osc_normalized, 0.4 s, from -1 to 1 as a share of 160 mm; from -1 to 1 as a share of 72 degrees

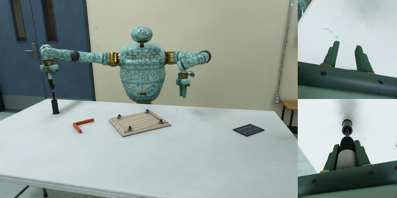R 486 -623 225, 1 0 -100, 26 97 0, 31. L 541 269 123, 1 0 -100, 95 31 1, 36. Base. Camera 2025 8 578, -95 2 -30, 3 100 -2

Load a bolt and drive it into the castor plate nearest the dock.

[0.003, -0.001, 0.264, 0.000, 0.000, 0.000, 1.00, 0.000, 0.000, 0.000, 0.000, 0.000, 0.000, 0.35, 0.000, 0.000, 0.000]
